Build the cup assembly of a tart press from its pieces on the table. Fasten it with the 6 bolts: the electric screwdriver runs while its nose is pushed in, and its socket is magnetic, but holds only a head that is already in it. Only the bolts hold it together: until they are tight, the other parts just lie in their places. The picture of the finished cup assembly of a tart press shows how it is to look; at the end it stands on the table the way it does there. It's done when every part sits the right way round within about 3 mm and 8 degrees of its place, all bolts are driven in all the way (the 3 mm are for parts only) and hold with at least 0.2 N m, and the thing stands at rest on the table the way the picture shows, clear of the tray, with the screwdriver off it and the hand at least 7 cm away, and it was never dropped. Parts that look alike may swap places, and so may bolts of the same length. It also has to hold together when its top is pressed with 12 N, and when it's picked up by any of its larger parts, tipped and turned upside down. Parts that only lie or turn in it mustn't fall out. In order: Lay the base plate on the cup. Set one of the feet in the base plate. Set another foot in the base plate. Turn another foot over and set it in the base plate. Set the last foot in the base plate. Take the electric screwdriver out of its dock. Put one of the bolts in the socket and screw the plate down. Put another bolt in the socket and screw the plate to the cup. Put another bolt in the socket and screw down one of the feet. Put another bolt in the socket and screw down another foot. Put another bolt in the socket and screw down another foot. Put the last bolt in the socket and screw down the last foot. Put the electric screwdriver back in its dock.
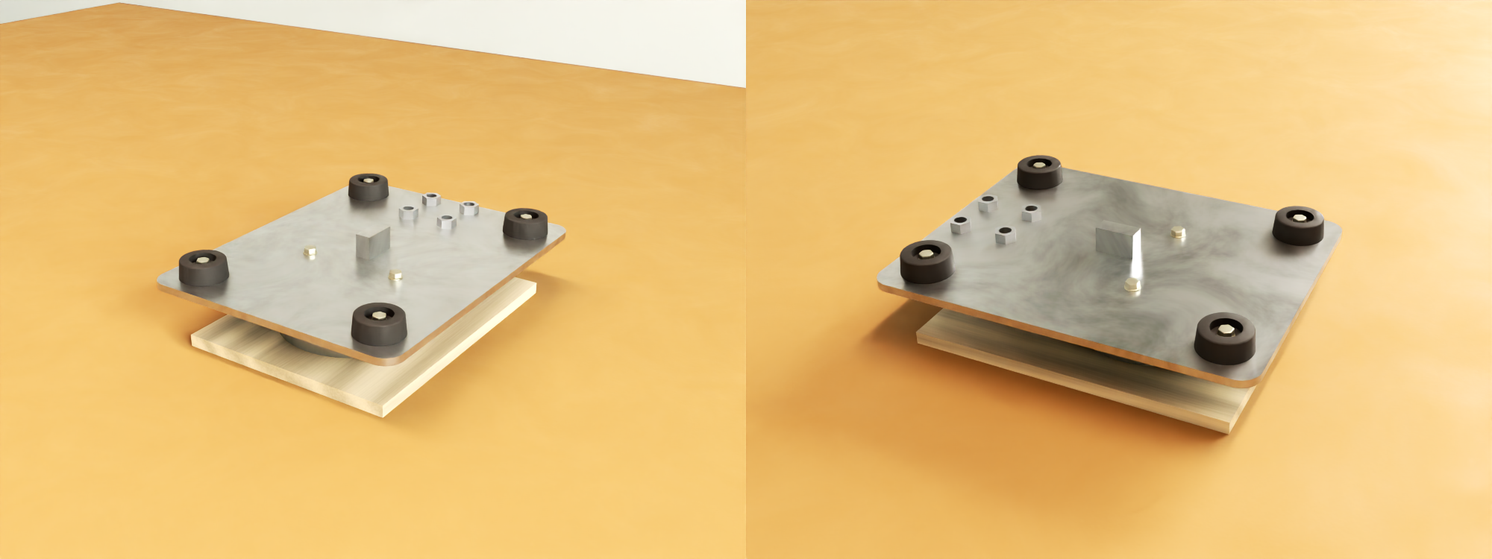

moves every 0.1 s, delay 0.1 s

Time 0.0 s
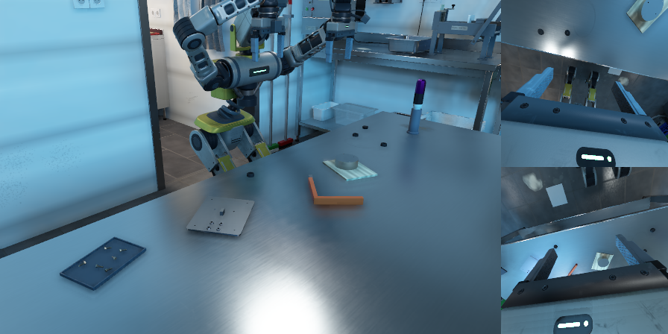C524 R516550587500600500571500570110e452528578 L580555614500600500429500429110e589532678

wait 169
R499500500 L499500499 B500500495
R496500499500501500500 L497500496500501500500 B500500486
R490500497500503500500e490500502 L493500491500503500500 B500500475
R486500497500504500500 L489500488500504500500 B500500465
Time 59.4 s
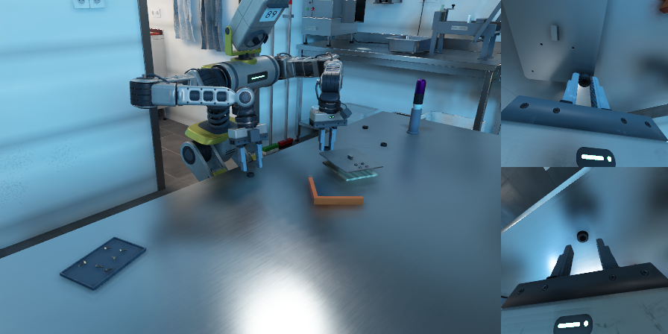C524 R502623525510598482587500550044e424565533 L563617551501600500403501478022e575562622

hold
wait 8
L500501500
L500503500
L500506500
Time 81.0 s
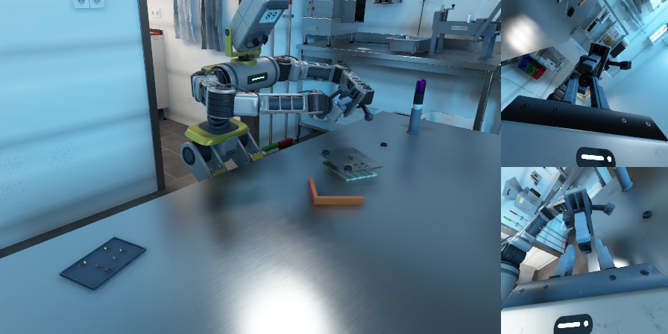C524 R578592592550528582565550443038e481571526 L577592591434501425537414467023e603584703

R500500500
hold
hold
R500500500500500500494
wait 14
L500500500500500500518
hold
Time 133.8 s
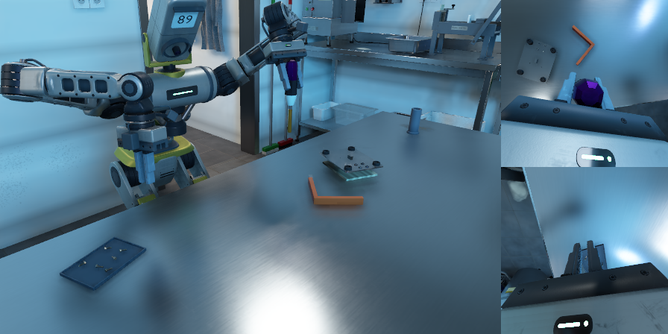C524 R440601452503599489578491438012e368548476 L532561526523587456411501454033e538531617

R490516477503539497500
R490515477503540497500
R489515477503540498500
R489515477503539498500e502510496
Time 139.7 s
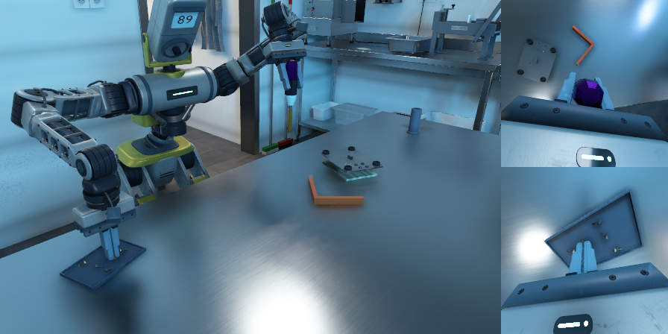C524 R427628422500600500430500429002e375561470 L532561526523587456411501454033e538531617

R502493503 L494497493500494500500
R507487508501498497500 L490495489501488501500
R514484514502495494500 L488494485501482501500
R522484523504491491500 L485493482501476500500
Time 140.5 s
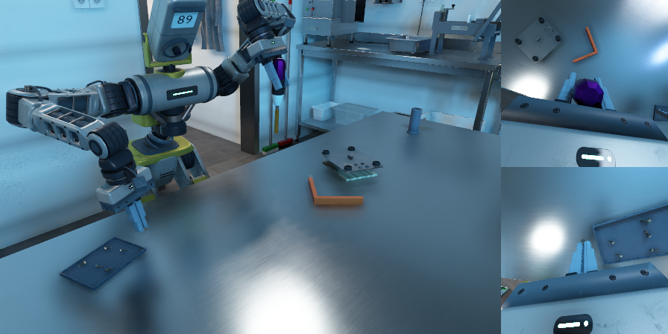C524 R445618440523597510451521415002e371560471 L522557514543587477451501413033e522518594

R538492541504485481500e494504501 L491503491499483498500
R539491541503485481500 L495505495499490499500
R539491540502485480500 L498505498499495500500
R539491539501486479500 L499504499
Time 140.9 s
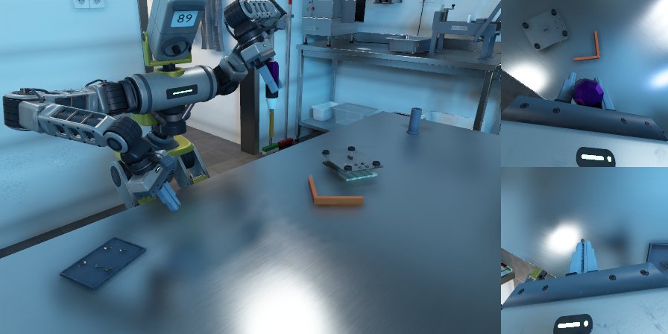C524 R461615457545586522479535409002e369562471 L520559511548586484468500405033e517516588

R539491540500487479500
R539490540499488479500
R538490540499488478500e508506497
R538490540498489478500
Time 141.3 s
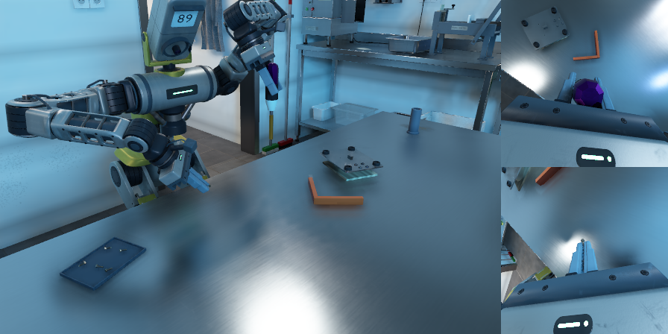C524 R477611474564570532507536407002e372565470 L520560511548586484468500405033e517517587

R538490540497490478500
R538489540497491477500
R537489539497492477500
R537490539496492477500
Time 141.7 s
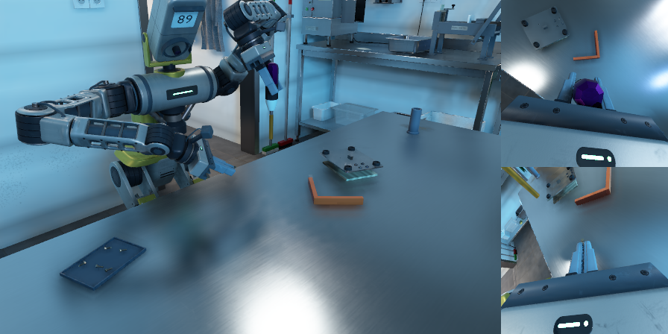C524 R493606491578548539530526408002e378571468 L519560511548586484468500405033e517517588

R537490539495493477500
R535491536495495478500
R532492532496496481500
R528494526497497485500
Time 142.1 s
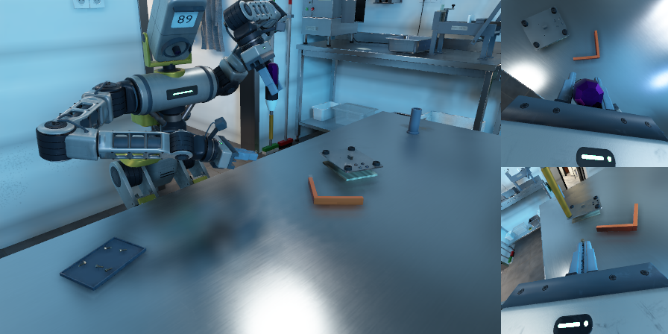C524 R508602506586525544543508410002e390581467 L519560511548586484468500405033e517517588

R522496519498498490500
R515498511499499494500
R509500506
hold
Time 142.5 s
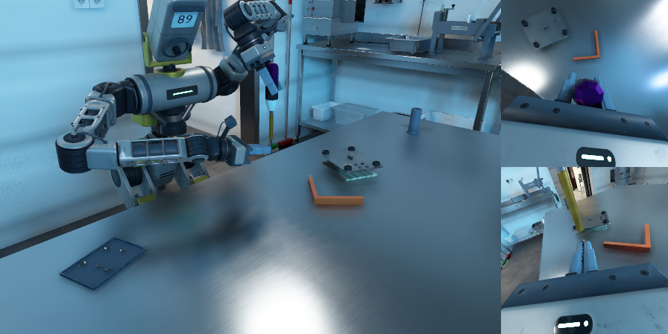C524 R515601512587517545546502411002e398587468 L519560511548586484468500405033e517517588

hold
hold
R500500500
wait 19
L500500501
L499502501
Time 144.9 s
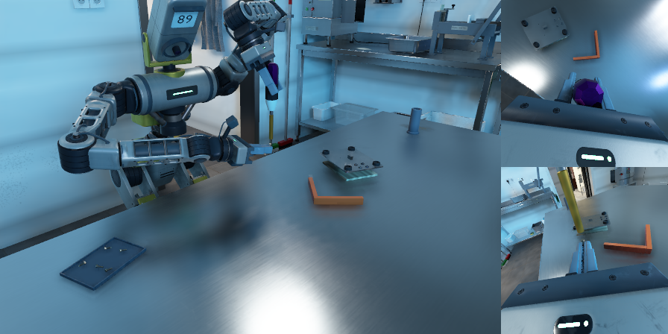C524 R515601512587517545546502411002e398586468 L520560511548586484468500405033e517517588

L499504500
L498506500
L498506500
R500499500 L499505501
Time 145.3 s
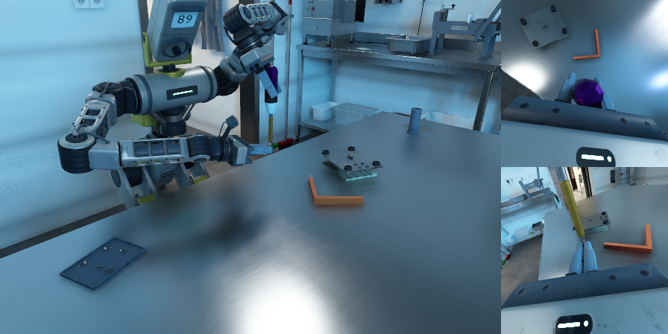C524 R515601512587517545546502411002e398586468 L519562511548586484468500405033e518517587

L500503501500501500500
L500502500500502500500
L499501499500505500500
L499501499500509500500
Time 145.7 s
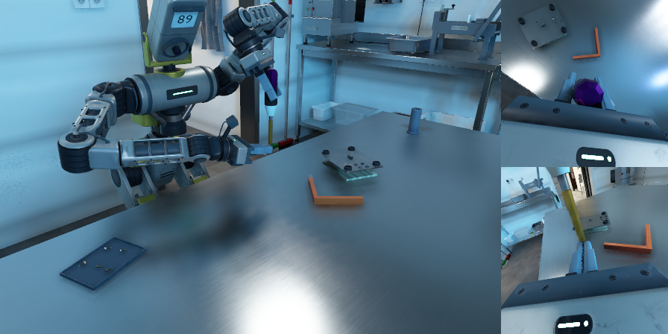C524 R515601512587518545546502411002e398586468 L519564511547586482464500407033e519518588

L499501499500512500500
L499500499500513501500
L499500498501513500500
L499500498501514500500
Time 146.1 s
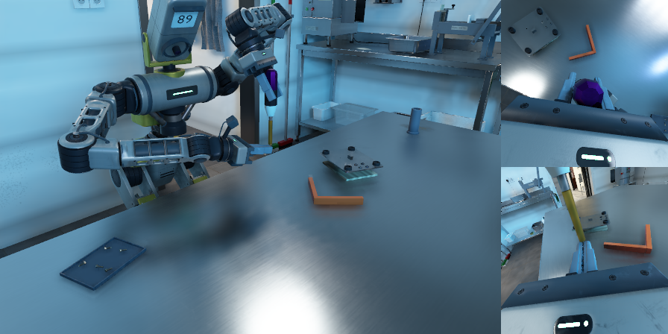C524 R515601512587518545546502411001e398586468 L519564510543586474448500415033e522519591

L499501499500514500500
L499501500500513501500e508503510
L498500499500513500500
L498500499500514500500
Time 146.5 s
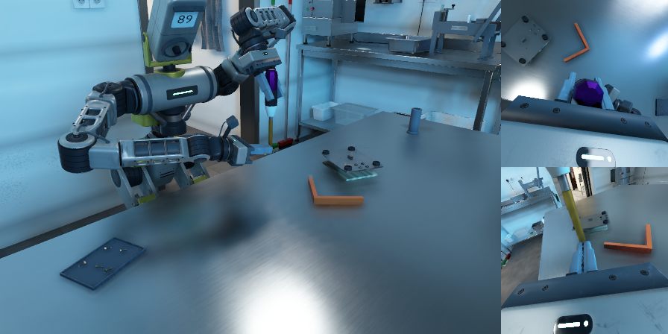C524 R515601512587518545546502411001e398586468 L518564509537586466432500427033e526521595

L499500499500514500500
L499501499501514500500
L498501499501514500500
L498500499500514500500
